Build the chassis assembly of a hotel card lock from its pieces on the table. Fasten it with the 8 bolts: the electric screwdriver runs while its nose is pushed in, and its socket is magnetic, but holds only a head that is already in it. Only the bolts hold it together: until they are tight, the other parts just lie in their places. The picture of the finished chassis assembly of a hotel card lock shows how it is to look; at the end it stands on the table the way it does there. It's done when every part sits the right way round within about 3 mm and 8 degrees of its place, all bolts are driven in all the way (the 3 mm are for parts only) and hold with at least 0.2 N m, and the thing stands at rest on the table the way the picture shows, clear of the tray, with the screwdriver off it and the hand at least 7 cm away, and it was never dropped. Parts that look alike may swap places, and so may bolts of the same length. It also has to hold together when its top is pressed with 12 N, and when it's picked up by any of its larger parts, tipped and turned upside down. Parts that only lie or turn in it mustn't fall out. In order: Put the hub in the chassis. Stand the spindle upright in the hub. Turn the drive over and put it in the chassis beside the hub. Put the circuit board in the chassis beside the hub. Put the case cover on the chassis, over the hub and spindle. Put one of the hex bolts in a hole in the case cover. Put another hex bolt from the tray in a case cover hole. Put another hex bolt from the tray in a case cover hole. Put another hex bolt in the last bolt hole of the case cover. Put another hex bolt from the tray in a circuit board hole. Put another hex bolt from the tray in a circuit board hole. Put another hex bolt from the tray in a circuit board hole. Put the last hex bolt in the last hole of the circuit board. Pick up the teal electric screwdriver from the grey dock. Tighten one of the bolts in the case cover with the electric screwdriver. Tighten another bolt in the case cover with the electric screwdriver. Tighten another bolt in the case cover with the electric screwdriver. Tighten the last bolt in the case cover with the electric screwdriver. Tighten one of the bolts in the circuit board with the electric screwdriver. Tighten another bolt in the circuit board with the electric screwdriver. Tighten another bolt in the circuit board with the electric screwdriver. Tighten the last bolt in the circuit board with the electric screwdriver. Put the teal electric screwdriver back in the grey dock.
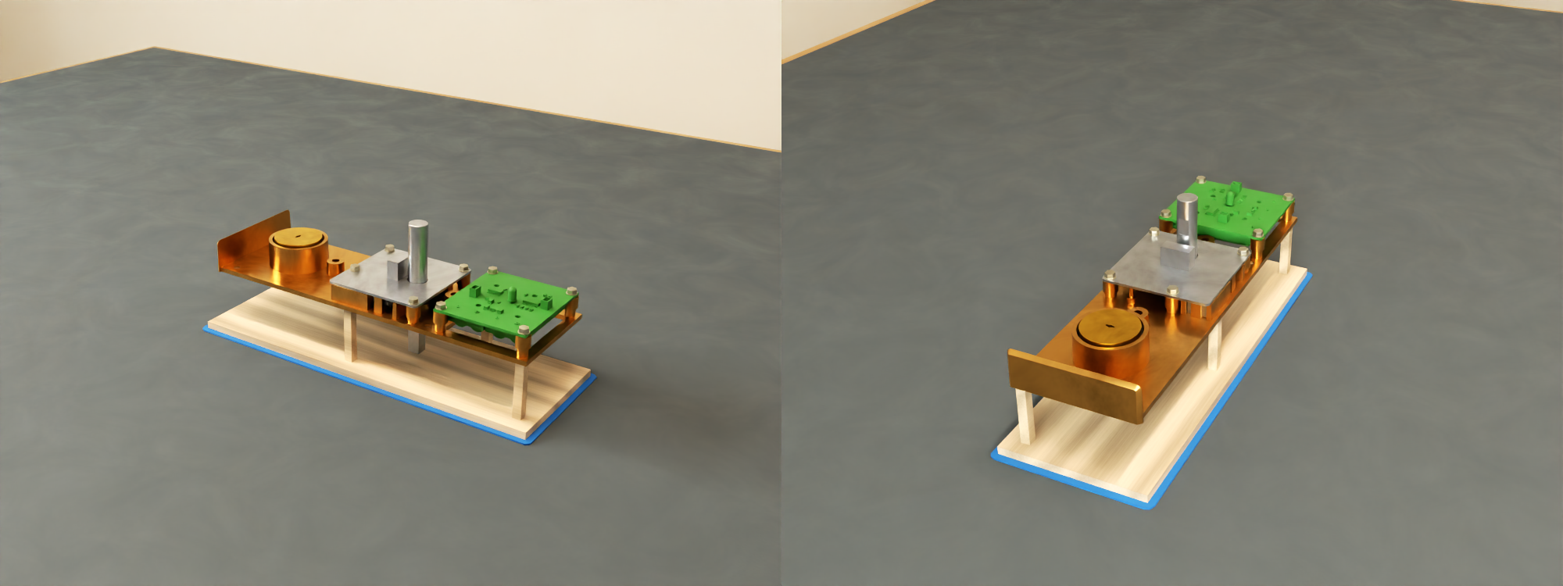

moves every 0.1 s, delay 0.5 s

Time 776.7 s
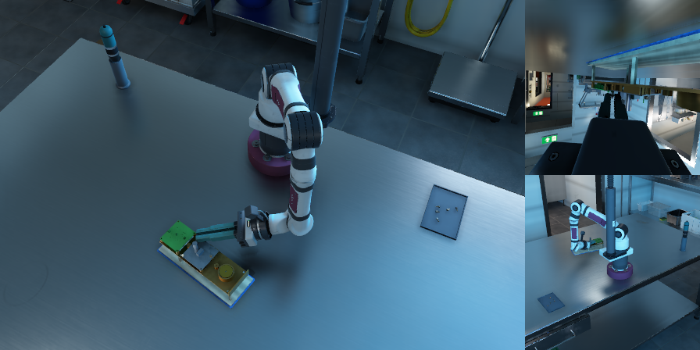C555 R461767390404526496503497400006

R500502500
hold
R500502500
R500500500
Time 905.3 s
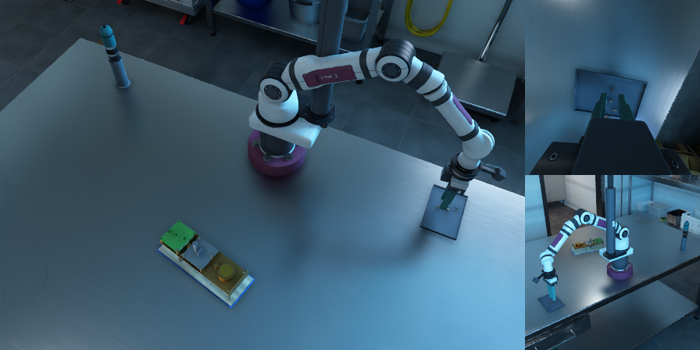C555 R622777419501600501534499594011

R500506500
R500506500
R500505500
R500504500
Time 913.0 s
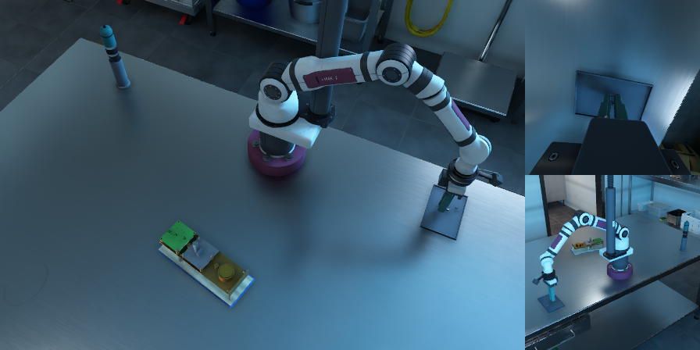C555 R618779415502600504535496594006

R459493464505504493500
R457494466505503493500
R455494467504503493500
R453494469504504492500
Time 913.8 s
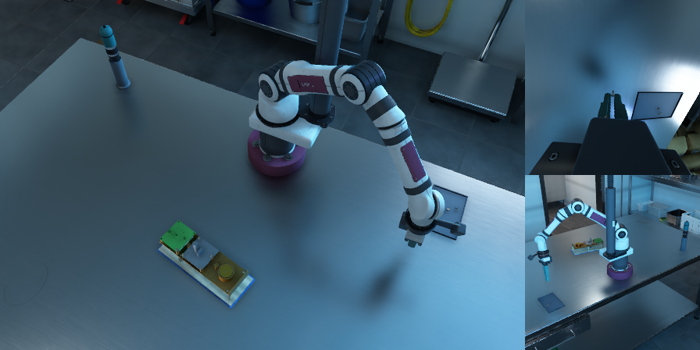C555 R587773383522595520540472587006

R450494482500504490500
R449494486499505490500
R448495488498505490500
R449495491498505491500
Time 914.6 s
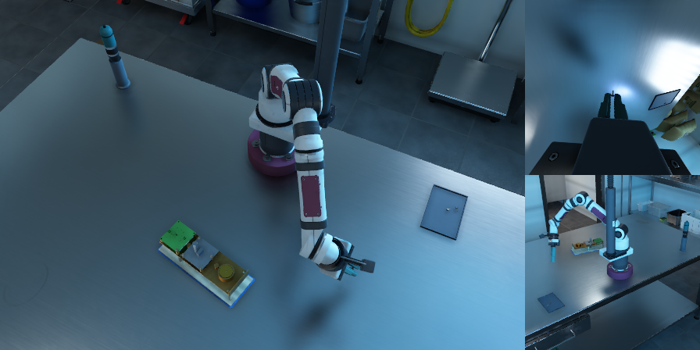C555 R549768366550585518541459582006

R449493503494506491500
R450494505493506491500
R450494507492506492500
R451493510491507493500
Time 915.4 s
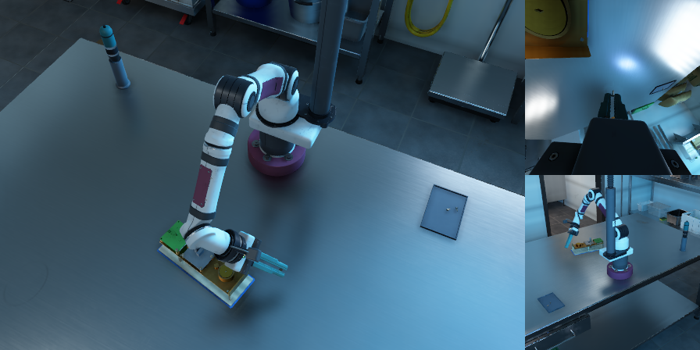C555 R504761365574567494542461582006

R457492522488508495500
R459491525488508495500
R460492526488509496500
R462493528488509497500
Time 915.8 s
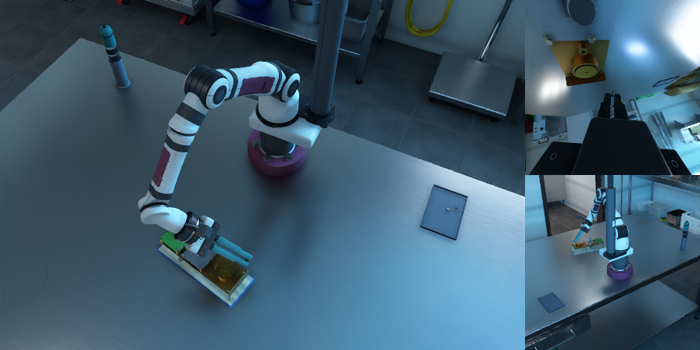C555 R487758370579558479547467582006

R465493530487509497500
R468496530487509498500
R472501528489508499500
R477508524491507500500
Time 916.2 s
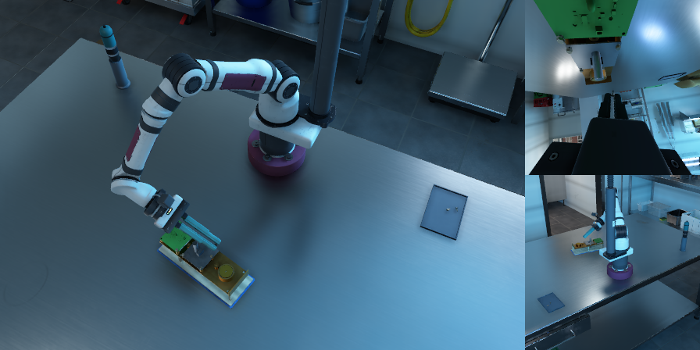C555 R469755379579546460554477581006

R482516520492506500500
R488521515494504500500
R493523510497503500500
R497521505
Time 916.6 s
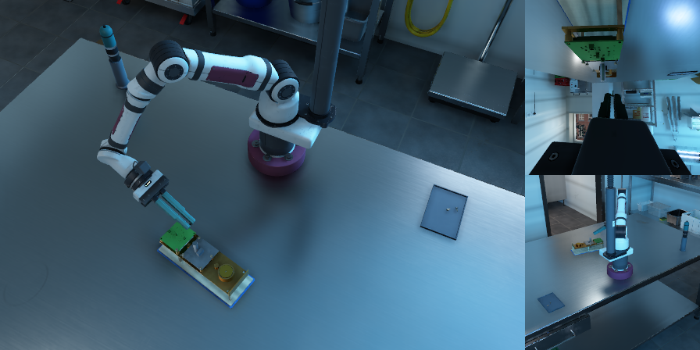C555 R455752391573534441565490575006

R500516502
R501510501
R500505500
hold
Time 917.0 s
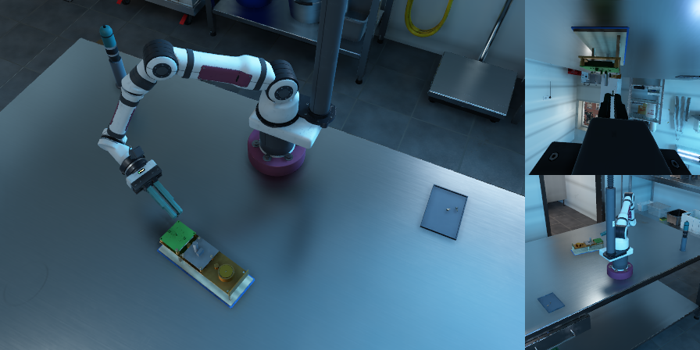C555 R447760399568527432571498570006

hold
hold
hold
hold
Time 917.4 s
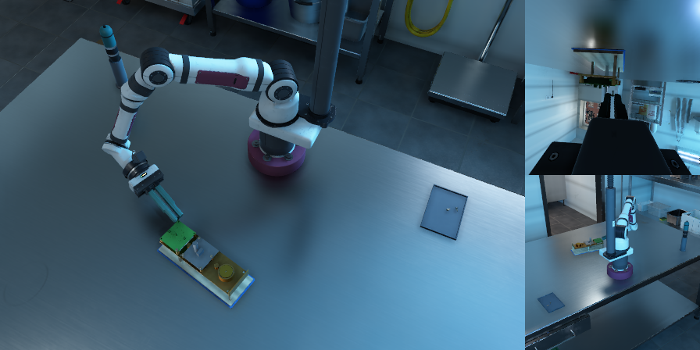C555 R447765400568527432571498570006

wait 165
R500501500501500501500
R500502500502501502500
R500502500502501502500
R500502500502500501500
hold
R500501500
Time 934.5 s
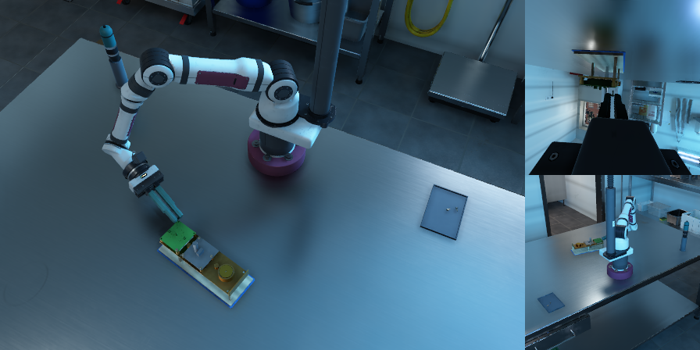C555 R447765400568528432571498570006

R500502501
hold
R500502500
hold
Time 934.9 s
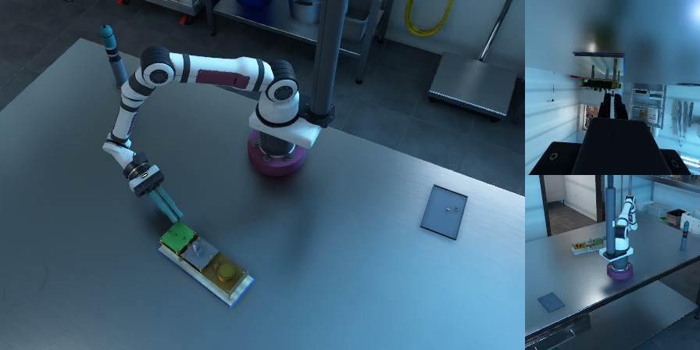C555 R447766400567531432572498570006

R500502500
R500502500
hold
R500501500
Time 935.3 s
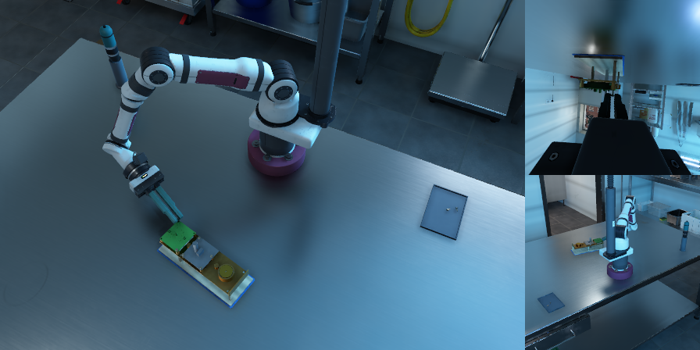C555 R447766400567531432572498570006

R500501500
R500502500
hold
hold
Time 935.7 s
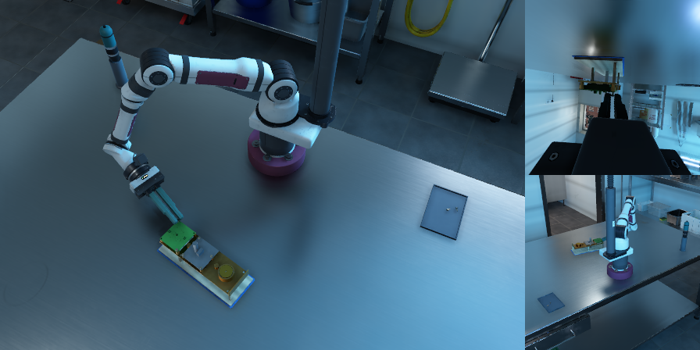C555 R447767400567531432572498570006

R500500500
hold
hold
hold
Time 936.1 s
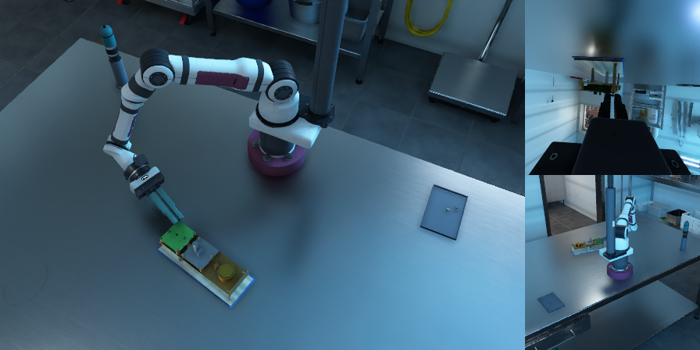C555 R447767400567530432572498570006

hold
hold
hold
hold
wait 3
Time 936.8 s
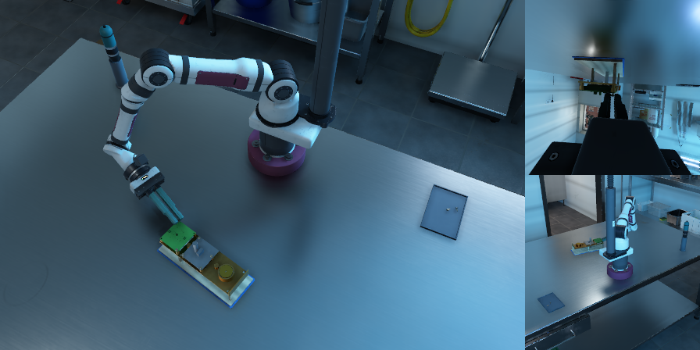C555 R447767400567531432572498570006

hold
hold
hold
hold
hold
hold
R500500500500500500514
R500500500500500500504
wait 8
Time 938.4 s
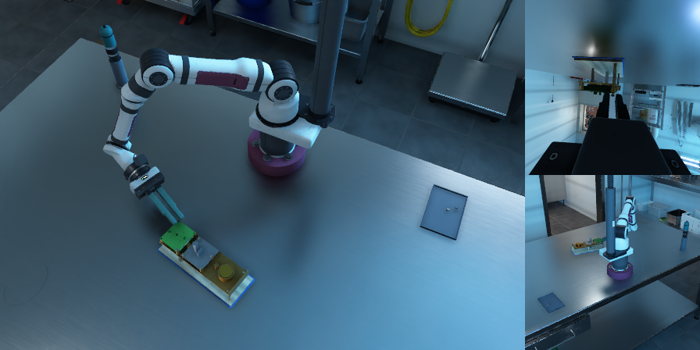C555 R447767400567531432572498570010

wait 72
R499499501
R498497502
R496494503
R497487502
R500476499499498502500
R504470494499496504500
R509471489498493506500
R515478483496489509500
R521487477495485512500
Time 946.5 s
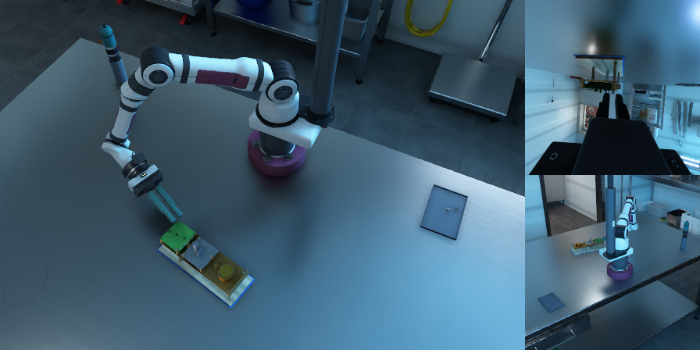C555 R446764400567531432572498570010

R526496472494482514500
R530504469493480515500
R533508469491479515500
R535508469491478515500
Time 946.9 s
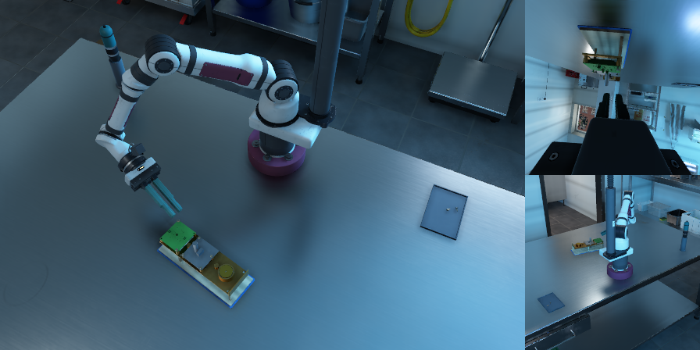C555 R449753396570536438565506576010

R538508470490477515510
R541507473490477515500
R542507476489476514500
R543507478489475514500
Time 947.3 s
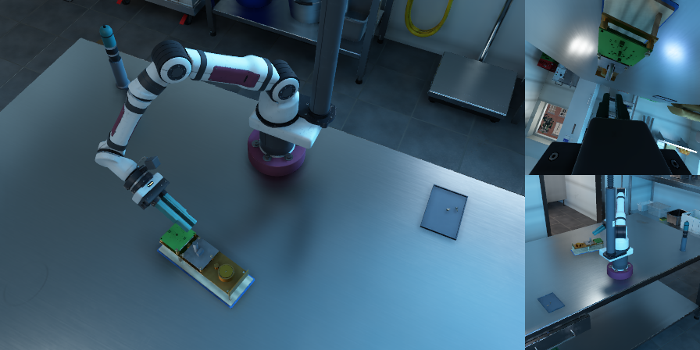C555 R462753384576546454538525589010

R544507480488475513500
R546507482488475512500
R548507483488474511500
R548508486488474510500
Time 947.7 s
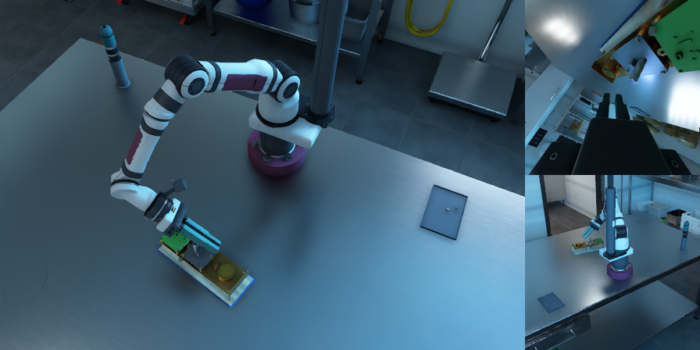C555 R479756372578557474500542591010

R548509489487473509500
R549508491487473509500
R549507493487473509500
R551507495487472508500
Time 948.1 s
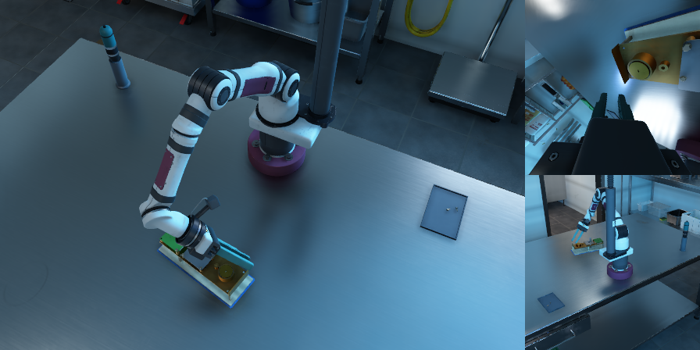C555 R501759364572569494455553572020

R553507497487471507500
R553507500488472506500
R553507504488471506500
R553508507488470505500
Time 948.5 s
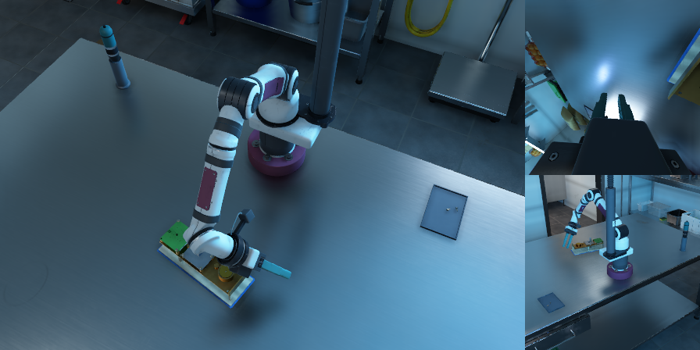C555 R522762361562578507426555538020

R553507509488470505500
R553506512488470504500
R554505516488470504500
R554505519489470504500
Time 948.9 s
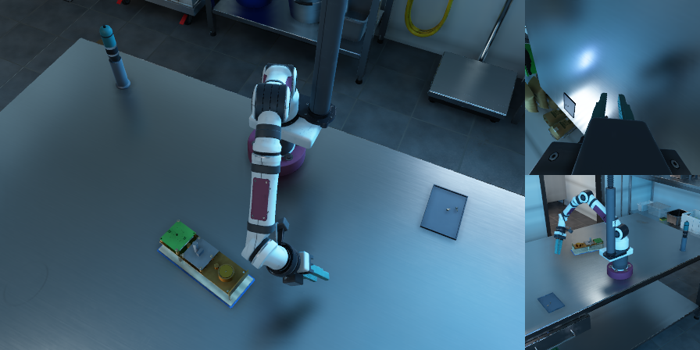C555 R541764361551585516414551501020

R554506521489469504500
R552507523490469503500
R550507526490469502500
R547507529490469502500
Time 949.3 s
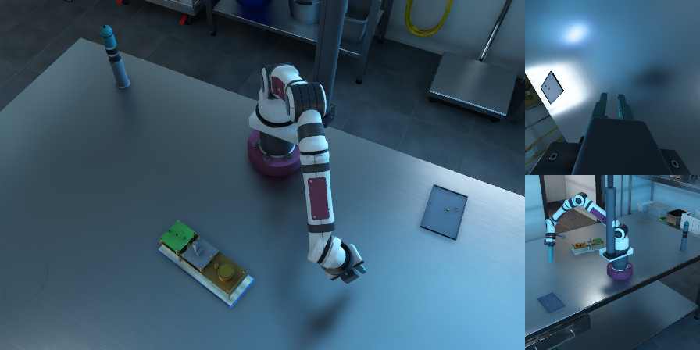C555 R564767367537591520420542456020

R546507532490468503500
R546506534491468503500
R545507537491468502500
R543508539491468502500
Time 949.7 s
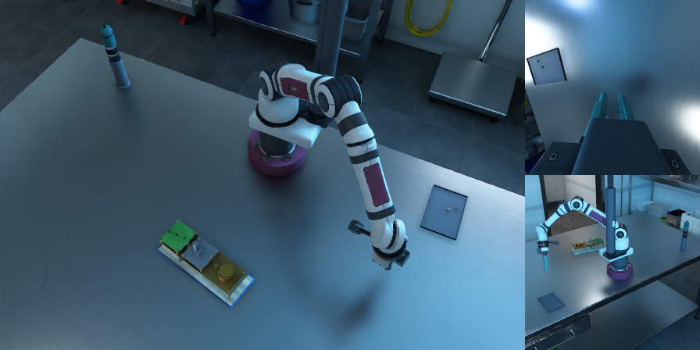C555 R585770377522596519446529421020

R542509542491468502500
R540508543492469502500
R536506541493471502500
R528505536494475502500
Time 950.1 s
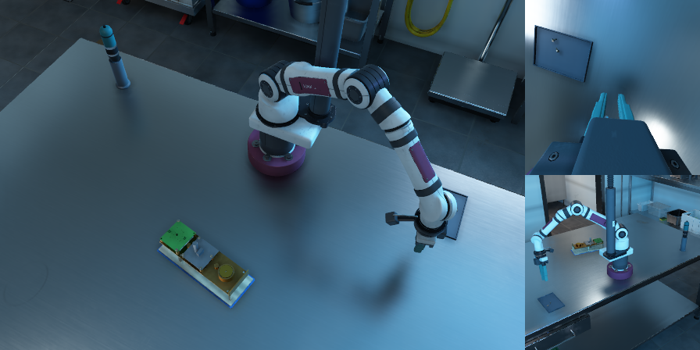C555 R605773394509599512492513401020

R520503529496481501500
R513502520497487501500
R507502512498493500500
R503501505500497500500
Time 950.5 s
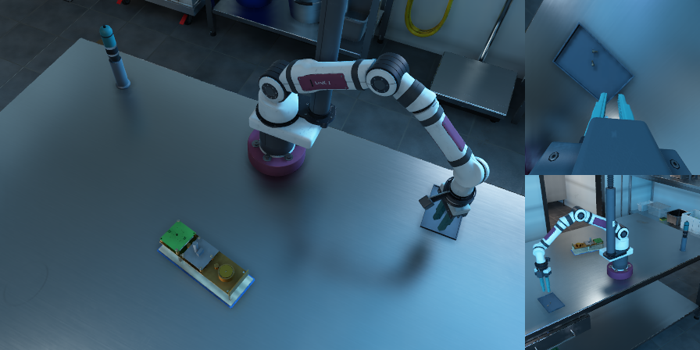C555 R619775409502600504530503405020

hold
hold
hold
hold
